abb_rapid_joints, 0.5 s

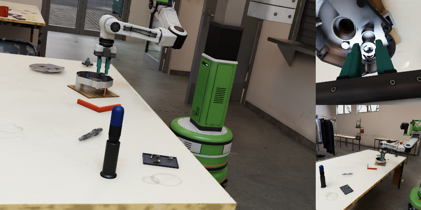R joints -93 70 83 90 -70 -96 -85, 680 352 105, 0 0 -100, -100 0 0, 27. Torso joints 388. Base. Camera 1122 2331 553, -34 -90 -27, -94 30 17
MoveAbsJ [-92.8,70.1,83.3,90.0,-70.1,-96.4,-84.6], vmax, fine, tool0;
g_MoveTo 27.0;
Set_torso [387.5];
Set_base [0.0,0.0,0.0];

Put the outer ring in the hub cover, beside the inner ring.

MoveAbsJ [-92.9,69.1,84.0,89.6,-68.9,-95.6,-84.3], vmax, fine, tool0;
g_MoveTo 22.2;
Set_base [0.1,-0.1,0.0];
